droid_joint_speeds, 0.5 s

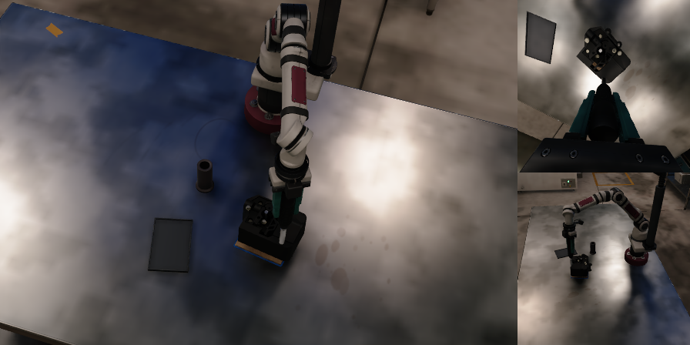R joints -17 36 70 -25 87 -39, 461 141 224, 2 1 -100, -50 86 0, 32. Camera 1371 277 1568, -59 -13 -80, -29 96 5

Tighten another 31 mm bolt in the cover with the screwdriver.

[0.00, 0.00, 0.01, 0.00, -0.01, 0.00, 0.99]
